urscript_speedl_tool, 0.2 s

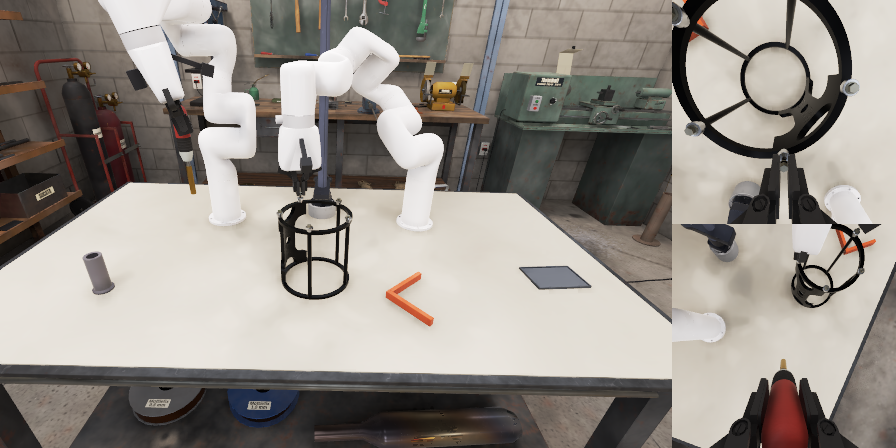R -333 161 769, 24 97 8, 38 -1 -93, 31. L -83 323 825, 0 100 0, -97 0 -26, 7. Camera 559, 1 46 89, 100 -3 0

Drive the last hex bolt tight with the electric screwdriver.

speedl(in_tool([0.000, 0.000, 0.000, 0.00, 0.00, 0.00]), a=5) # right
rq_move(255) # right
speedl(in_tool([-0.005, -0.002, 0.001, 0.00, 0.00, 0.00]), a=5) # left
rq_move(255) # left
